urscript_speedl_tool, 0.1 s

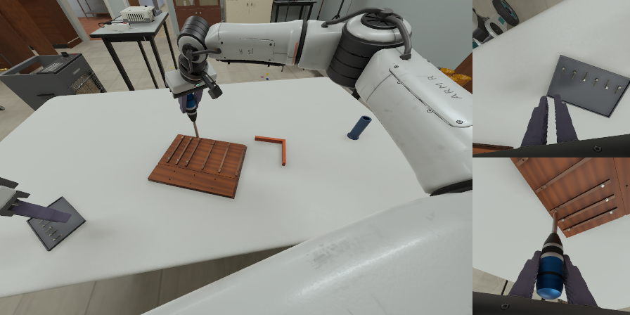R -167 313 496, -33 85 42, -79 0 -61, 37. L -477 431 150, 16 98 11, -98 15 10, 12. Base. Head -20 50. Camera 492, 0 77 64, 100 0 0

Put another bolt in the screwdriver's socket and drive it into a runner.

speedl(in_tool([0.000, 0.000, 0.000, 0.00, 0.00, 0.00]), a=5) # right
rq_move(200) # right
speedl(in_tool([0.038, 0.063, 0.001, -0.22, 0.20, 0.69]), a=5) # left
rq_move(231) # left
set_base([0.000, 0.000, 0.00])
set_head([0.00, 0.00])
